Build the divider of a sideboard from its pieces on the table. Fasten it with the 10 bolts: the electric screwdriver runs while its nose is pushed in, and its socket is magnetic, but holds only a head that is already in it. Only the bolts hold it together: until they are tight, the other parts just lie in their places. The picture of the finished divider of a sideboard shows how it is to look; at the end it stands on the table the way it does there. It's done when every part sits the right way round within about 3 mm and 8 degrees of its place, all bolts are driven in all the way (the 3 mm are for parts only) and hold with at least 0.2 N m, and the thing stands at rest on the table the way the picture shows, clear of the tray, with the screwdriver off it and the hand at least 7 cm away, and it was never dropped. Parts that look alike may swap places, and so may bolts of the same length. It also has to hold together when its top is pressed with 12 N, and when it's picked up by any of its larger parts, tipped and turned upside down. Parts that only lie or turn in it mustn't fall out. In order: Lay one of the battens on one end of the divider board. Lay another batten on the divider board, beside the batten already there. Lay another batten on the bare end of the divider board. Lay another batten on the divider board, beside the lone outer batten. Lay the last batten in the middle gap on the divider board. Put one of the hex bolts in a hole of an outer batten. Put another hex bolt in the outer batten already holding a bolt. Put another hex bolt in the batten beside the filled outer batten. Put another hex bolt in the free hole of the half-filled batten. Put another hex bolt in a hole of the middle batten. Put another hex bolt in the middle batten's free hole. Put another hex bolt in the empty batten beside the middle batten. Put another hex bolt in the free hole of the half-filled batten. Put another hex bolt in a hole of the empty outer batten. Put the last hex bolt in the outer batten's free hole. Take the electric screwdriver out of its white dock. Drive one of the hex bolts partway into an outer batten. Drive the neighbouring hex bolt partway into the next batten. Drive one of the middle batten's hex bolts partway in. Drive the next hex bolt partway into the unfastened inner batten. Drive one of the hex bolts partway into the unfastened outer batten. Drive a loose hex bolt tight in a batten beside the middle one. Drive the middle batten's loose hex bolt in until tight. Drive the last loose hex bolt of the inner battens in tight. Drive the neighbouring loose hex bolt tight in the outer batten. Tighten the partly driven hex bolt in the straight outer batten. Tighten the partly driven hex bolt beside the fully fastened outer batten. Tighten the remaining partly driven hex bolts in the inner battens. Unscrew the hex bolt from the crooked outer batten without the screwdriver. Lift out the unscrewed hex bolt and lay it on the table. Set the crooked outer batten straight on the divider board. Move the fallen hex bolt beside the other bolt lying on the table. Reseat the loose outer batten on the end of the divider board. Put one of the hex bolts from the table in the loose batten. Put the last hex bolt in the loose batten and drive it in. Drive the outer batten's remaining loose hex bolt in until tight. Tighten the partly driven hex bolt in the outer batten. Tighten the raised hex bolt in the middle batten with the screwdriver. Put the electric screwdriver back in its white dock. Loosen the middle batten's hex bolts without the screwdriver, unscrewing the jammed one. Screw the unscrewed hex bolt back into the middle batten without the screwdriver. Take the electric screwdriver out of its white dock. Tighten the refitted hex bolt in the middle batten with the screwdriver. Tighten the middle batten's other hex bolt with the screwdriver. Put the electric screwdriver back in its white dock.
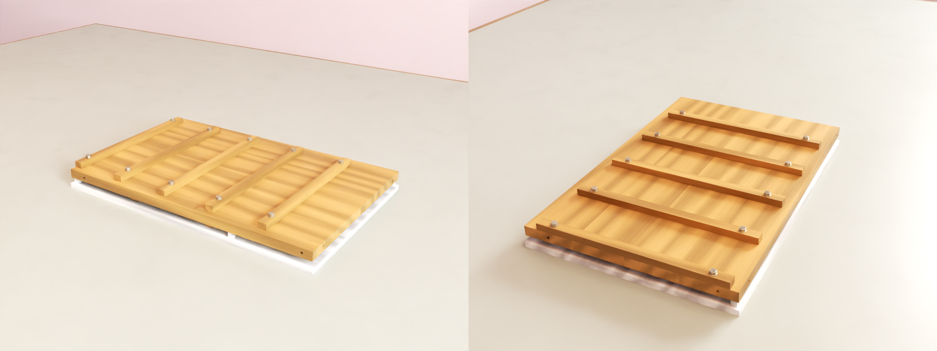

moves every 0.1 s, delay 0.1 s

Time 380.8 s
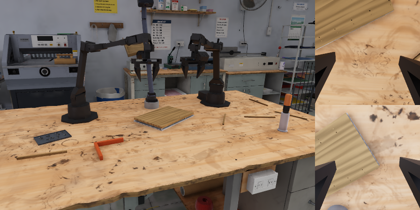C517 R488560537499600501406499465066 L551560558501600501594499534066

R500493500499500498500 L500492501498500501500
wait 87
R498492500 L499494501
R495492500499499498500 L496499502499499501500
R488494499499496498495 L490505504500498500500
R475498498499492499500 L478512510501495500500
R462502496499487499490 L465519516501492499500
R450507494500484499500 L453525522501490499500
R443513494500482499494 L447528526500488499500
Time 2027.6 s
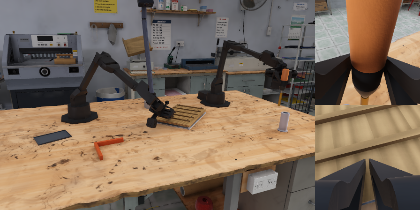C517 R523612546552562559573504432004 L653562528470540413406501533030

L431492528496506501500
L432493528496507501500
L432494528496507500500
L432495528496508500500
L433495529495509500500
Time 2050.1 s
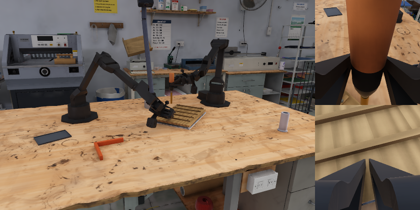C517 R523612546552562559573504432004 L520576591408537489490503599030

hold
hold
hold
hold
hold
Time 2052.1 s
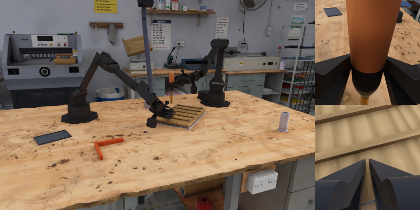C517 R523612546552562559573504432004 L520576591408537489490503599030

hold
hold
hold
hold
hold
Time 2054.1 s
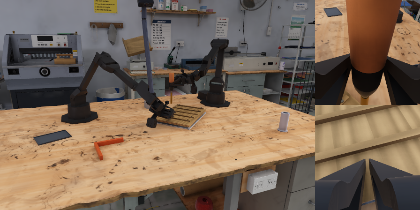C517 R523612546552562559573504432004 L520576591408537489490503599030

hold
hold
hold
hold
hold
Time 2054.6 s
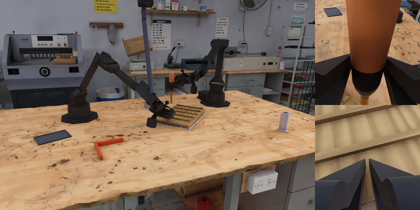C517 R523612546552562559573504432004 L520576591408537489490503599030

hold
hold
hold
hold
hold
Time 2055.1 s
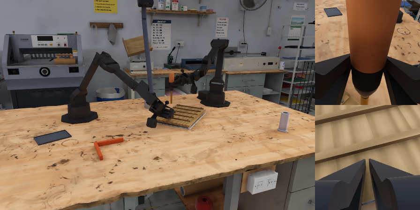C517 R523612546552562559573504432004 L520576591408537489490503599030

hold
hold
hold
hold
hold
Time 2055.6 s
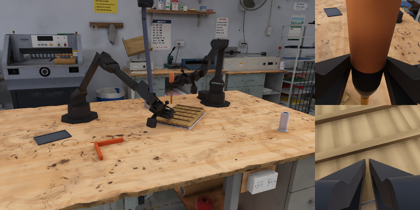C517 R523612546552562559573504432004 L520576591408537489490503599030

hold
hold
L498493498
L500499499499500502500
L501505500500500502500
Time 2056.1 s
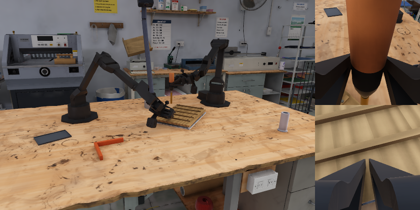C517 R523612546552562559573504432004 L520576591408537489490504599030

L503512502501501502500
L504513502501502502500
L502509500500504503500
L500504498500505503500
L499501498500505502500
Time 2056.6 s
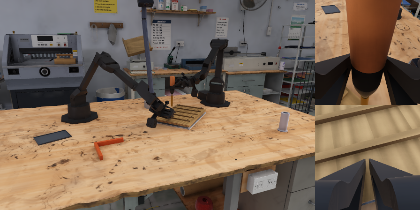C517 R523612546552562559573504432004 L521581591407537492493504600030

L498497498499504502500
L497494497
hold
hold
L498491496
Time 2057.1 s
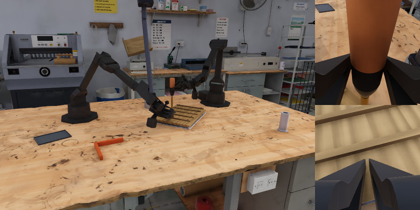C517 R523612546552562559573504432004 L521584592407537497497503600030

hold
hold
L498491496499501502500
L498493497
L498494497499502502500
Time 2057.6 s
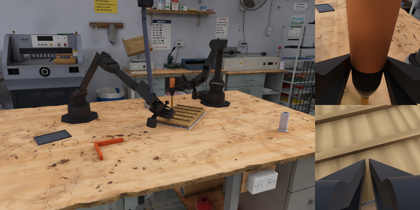C517 R523612546552562559573504432004 L521584592407537497498503600030

L498497497499503502500
L499498497498505502500
L499498497
L499498497499503502500
L499503499500502500500
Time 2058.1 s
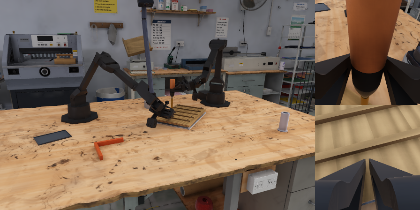C517 R523612546552562559573504432004 L521585592407536501502502600030

L500506499501501498500
L501507499502500498500
L502508500502500497500
L502508500
hold
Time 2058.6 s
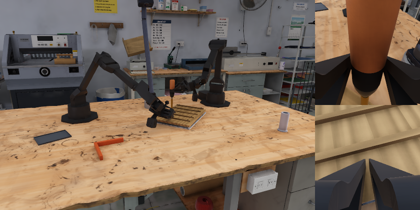C517 R523612546552562559573504432004 L521586592407537503504502600030

hold
hold
hold
hold
hold
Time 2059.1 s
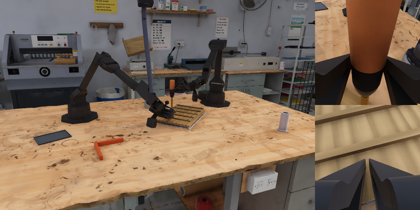C517 R523612546552562559573504432004 L521586592407537503504502600030

L503508500
L503509501
hold
hold
hold
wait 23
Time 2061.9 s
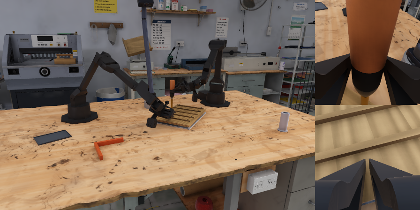C517 R523612546552562559573504432004 L521587592407537503504502600030

hold
hold
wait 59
L502503500501499499500
L500492500499499501500
L499485499498499503500
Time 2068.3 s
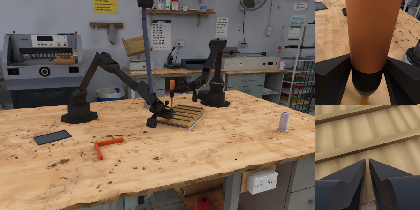C517 R523612546552562559573504432004 L521587592407537502503502600030

L499482500497498503500
L498479500
L497471498496498502500
L500463495496497503500
L505458491496496502500
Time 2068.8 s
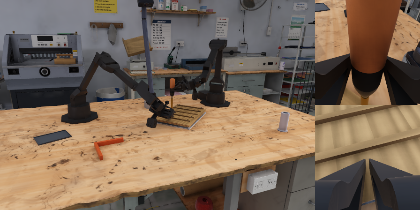C517 R523612546552562559573504432004 L521584592407537501501501600030

L517460486496493502500
L534468480497488501500
L548475473497483501500
L558481470498479501500
L563483469498477501500
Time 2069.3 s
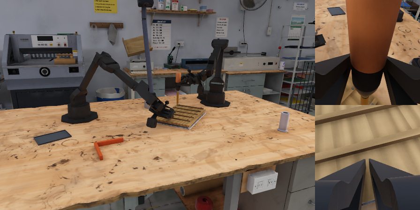C517 R523612546552562559573504432004 L532575586408538488488502599030

L564483469497477501500
L564483469497477501500
L564483469497477501500
L565482469497477501500
L565479468496477501500
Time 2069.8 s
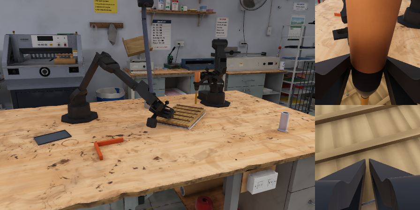C517 R523612546552562559573504432004 L558572573417538459456502590030

L565479467497478501500
L565482466498478500500
L566482466498479500500
L566483466498480500500
L567485466499481500500
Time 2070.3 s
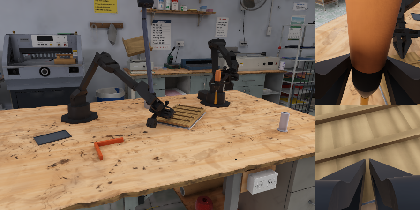C517 R523612546552562559573504432004 L587568559436539434429502571030

L567484466499482500500
L567483466498483500500
L567482467498484500500
L567482467498485499500
L567481467498486499500
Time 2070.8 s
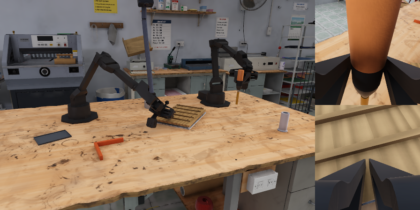C517 R523612546552562559573504432004 L613566547453540421414501552030

L568481467497487499500
L568480467497487499500
L567480468497488498500
L566479469496489498500
L563481471496491497500
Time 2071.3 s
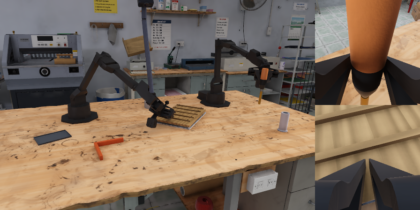C517 R523612546552562559573504432004 L637562536466540415408502538030

L559484473496493498500
L552488476
L545492479
L536498483
L525505489498500499500
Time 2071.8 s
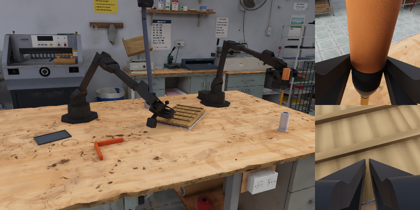C517 R523612546552562559573504432004 L659562526473539412405503531030

L515511494
L508513496
L503514498497500500500
L501518499
L501521500
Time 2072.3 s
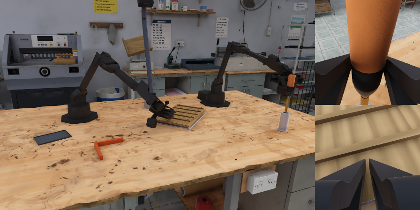C517 R523612546552562559573504432004 L663570525472540412405505532030

L501523500498499501500
L500524500
L501525501498500501500
L501523500
L502519500
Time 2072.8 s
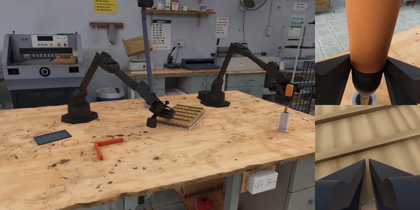C517 R523612546552562559573504432004 L662582525471539413406504533030

L502514500
L502508499
L502505499498499501500
L502502499
L502501499
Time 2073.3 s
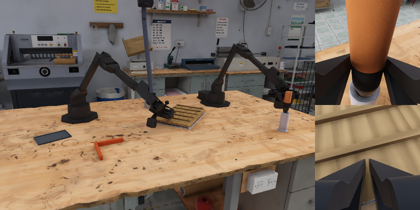C517 R523612546552562559573504432004 L662590525471539413406503533030

L502501499
L502502499
hold
hold
L503498501499499500500
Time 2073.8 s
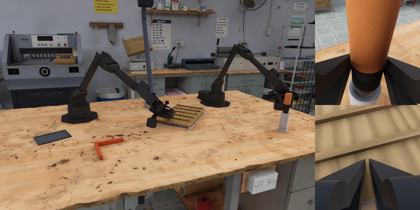C517 R523612546552562559573504432004 L662591525471538412406504533030

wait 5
L503493501499499500500
L503484500497499499500
L502478500497499498500
L502478501
L502479502
hold
hold
hold
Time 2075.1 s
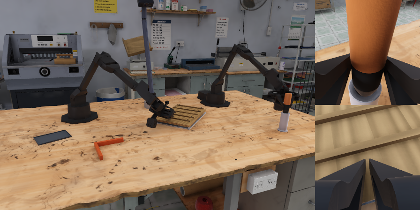C517 R523612546552562559573504432004 L662591525471538412406505533030

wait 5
L502483502497500499500
L502490501498500500500
L501495501
L502497501499500501500
L502498502
hold
hold
L502498502500499501500
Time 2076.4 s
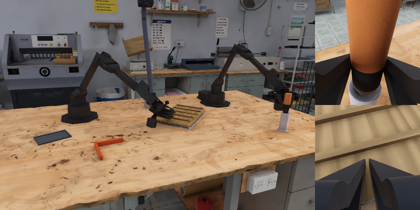C517 R523612546552562559573504432004 L662591525471537412406504533030

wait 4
L502493501499499500500
L501483500497499499500
L502479501497499498500
hold
L502479502498499498500
L502479503
hold
hold
hold
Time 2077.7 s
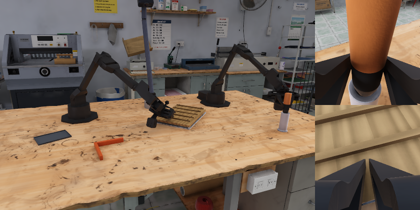C517 R523612546552562559573504432004 L662591525471538412406505533030

hold
hold
hold
hold
L502484502498499500500
L501490501498500500500
L501494501499500501500
L501496501
L502498502
L502499502500500502500
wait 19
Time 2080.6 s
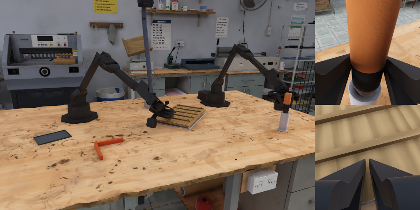C517 R523612546552562559573504432004 L662591525471537412406504533030

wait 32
L502499502500499501515
L501498501500500500500
L501497500500500500504
hold
hold
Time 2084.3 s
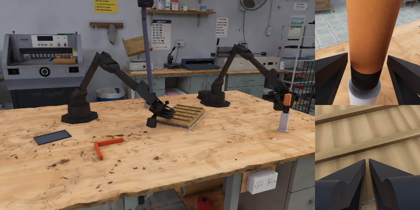C517 R523612546552562559573504432004 L662592525470538412406504533034

hold
L501494499498500499524
hold
hold
hold
hold
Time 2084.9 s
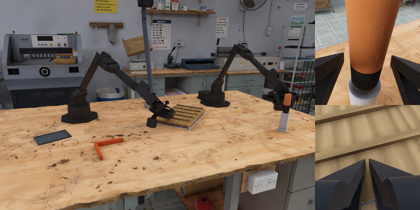C517 R523612546552562559573504432004 L662592525470538412406504534057

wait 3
L501493500
L502487504498500499500
L504482510497500498503
L507481522
L511478533
L514476543
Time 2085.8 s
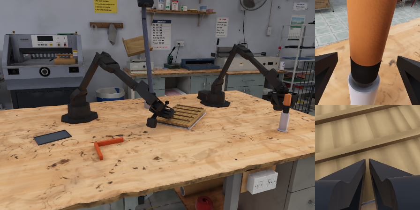C517 R523612546552562559573504432004 L662592528470538412406504534061

L514476546498500498500
L512476540
L508478530498500498500
L503482517
hold
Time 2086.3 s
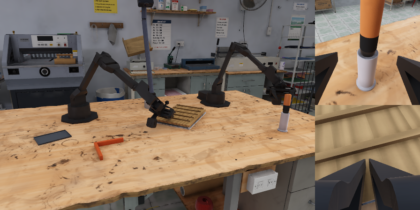C517 R523612546552562559573504432004 L668588544471538412406504533061

hold
hold
L499485501
hold
hold
hold
